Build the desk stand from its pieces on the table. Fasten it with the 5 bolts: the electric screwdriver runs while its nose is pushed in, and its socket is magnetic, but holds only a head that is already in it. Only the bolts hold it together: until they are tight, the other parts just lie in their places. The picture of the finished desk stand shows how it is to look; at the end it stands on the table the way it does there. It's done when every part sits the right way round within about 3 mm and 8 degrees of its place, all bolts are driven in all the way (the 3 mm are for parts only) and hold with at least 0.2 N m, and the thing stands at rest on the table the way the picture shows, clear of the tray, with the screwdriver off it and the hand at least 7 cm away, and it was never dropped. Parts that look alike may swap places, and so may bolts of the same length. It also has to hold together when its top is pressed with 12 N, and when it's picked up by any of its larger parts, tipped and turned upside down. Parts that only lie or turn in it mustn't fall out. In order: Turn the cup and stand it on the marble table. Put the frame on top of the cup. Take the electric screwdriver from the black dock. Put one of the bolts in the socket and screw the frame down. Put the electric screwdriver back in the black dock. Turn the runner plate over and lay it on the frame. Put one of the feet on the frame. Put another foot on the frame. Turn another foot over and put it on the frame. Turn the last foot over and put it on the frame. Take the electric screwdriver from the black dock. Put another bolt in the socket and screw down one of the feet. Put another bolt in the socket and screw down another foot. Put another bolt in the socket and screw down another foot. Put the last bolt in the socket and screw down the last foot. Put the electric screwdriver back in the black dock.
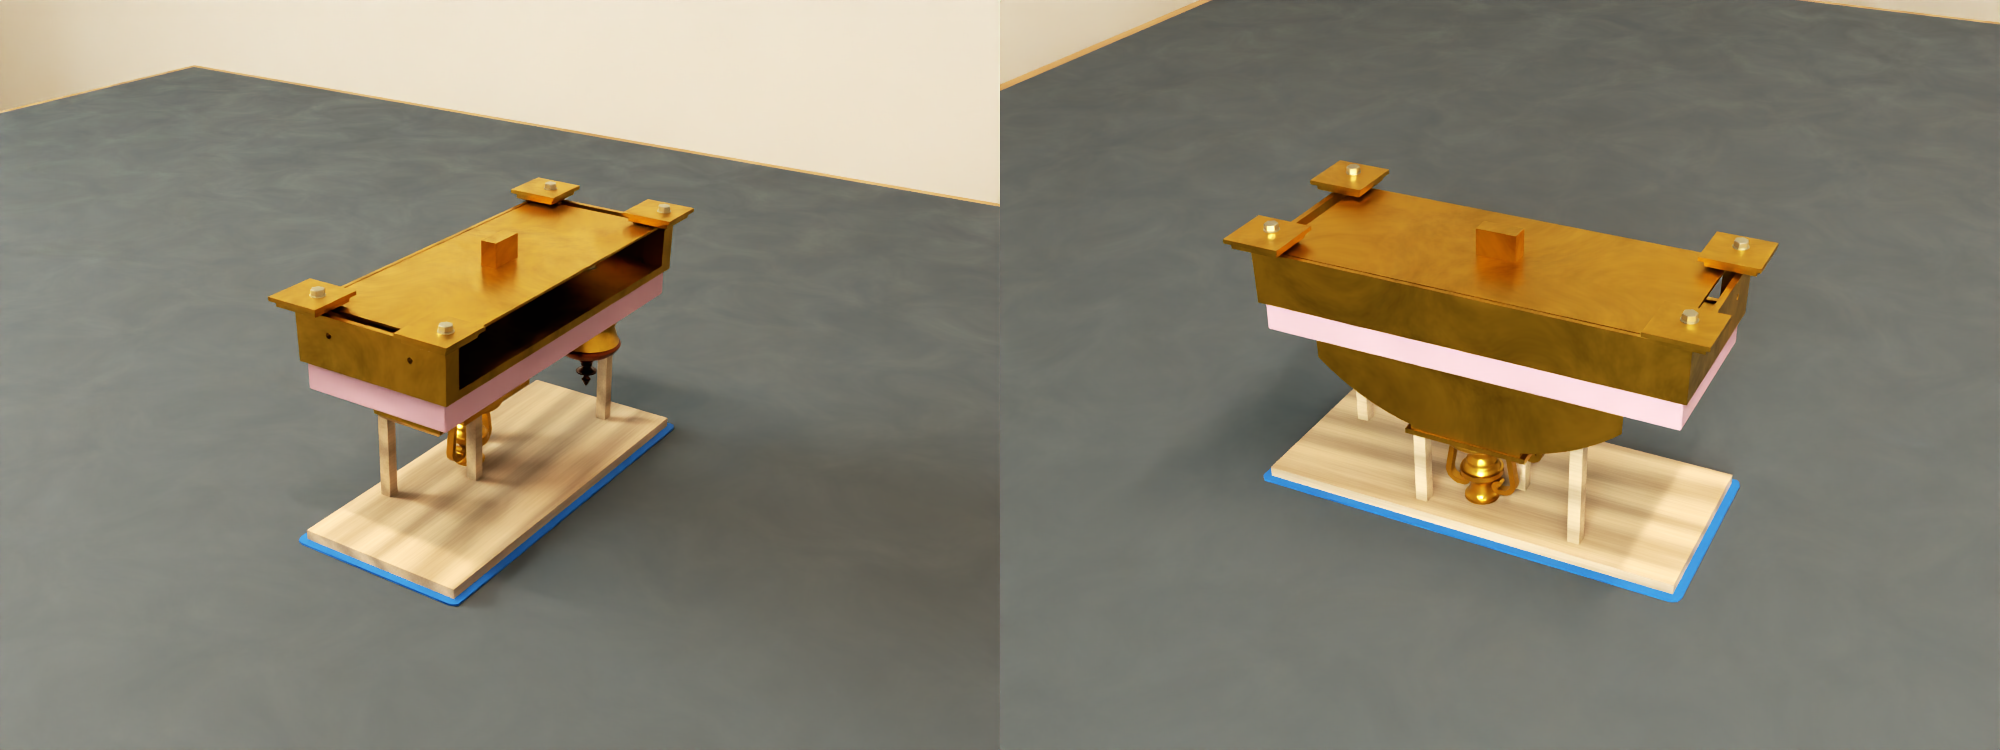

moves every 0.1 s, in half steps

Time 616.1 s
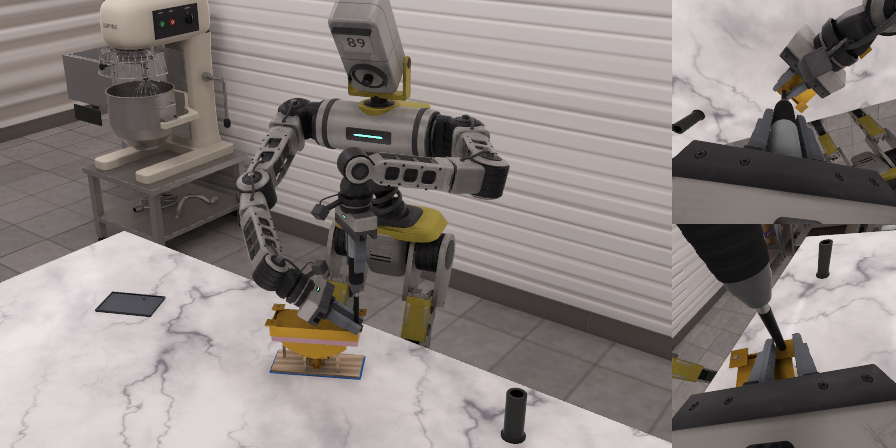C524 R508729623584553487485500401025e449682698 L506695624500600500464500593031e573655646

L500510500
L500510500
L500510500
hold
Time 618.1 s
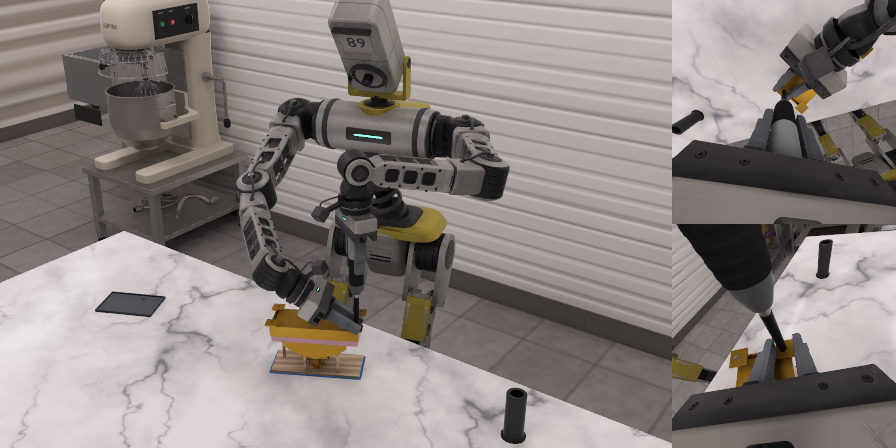C524 R508729623584553487485500401025e449682698 L506696624500600500464500593031e573655646

hold
hold
hold
hold
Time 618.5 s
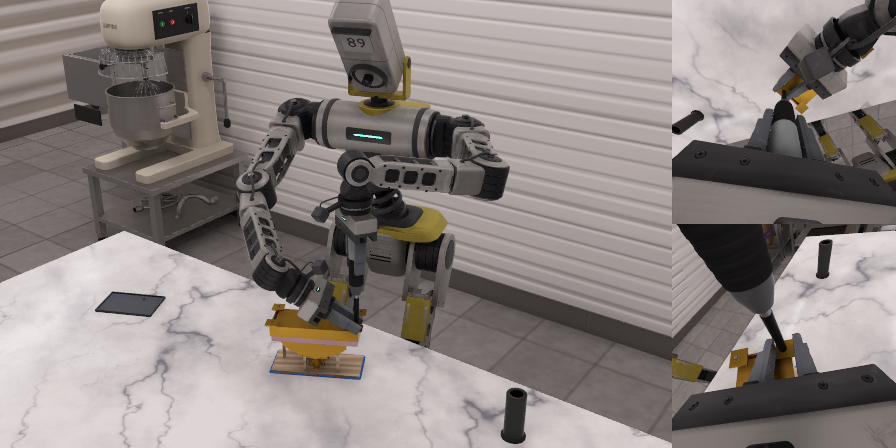C524 R508729623584553487485500401025e449682698 L506696624500600500464500593031e573655646

hold
L500512500
hold
hold
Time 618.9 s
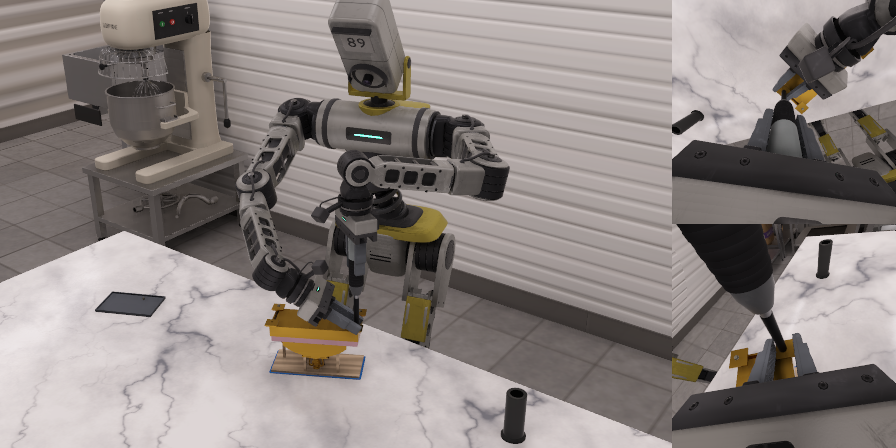C524 R508729623584553487485500401025e449682698 L506696624500600500464500593031e573655646

L499512498
hold
L500512500
hold
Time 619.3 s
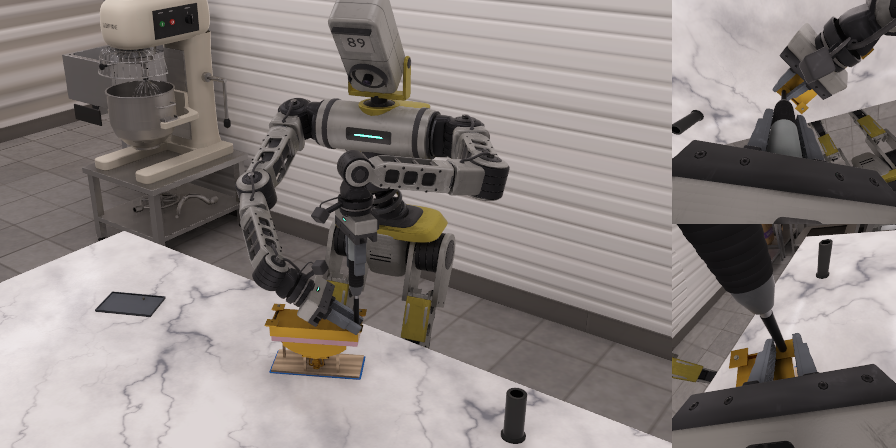C524 R508729623584553487485500401025e449682698 L506696624500600500464500593031e573655646

L500514500
hold
hold
hold
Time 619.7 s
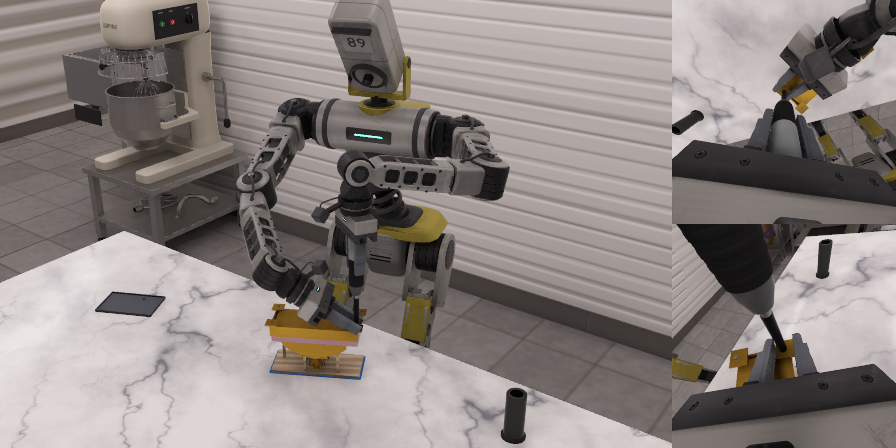C524 R508729623584553487485500401025e449682698 L506696624500600500464500593031e573655646

hold
hold
hold
hold
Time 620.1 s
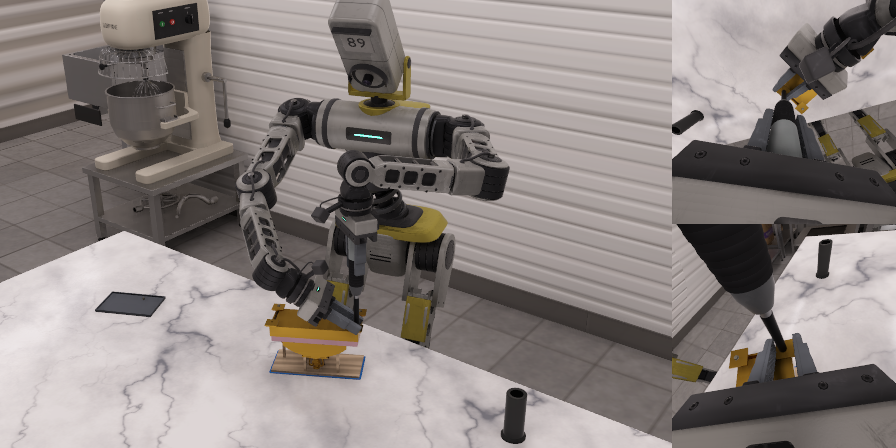C524 R508729623584553487485500401025e449682698 L506696624500600500464500593031e573655646

hold
hold
hold
Le500524500
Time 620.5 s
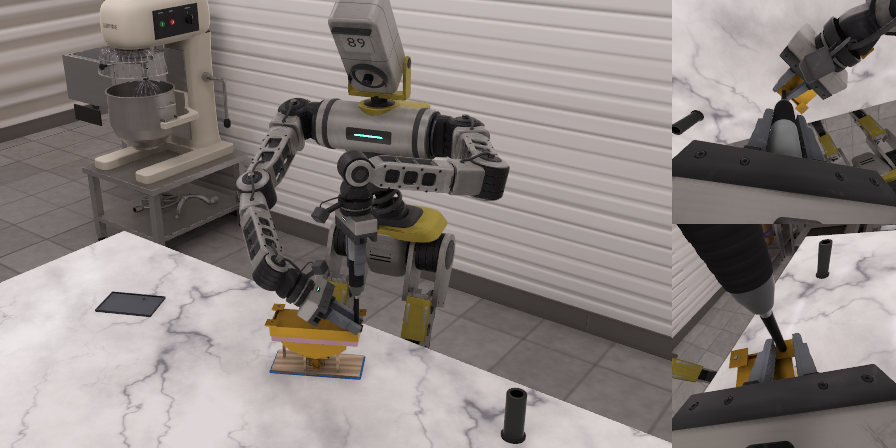C524 R508729623584553487485500401025e449682698 L506696624500600500464500593031e573655646

Re497498499
hold
hold
hold
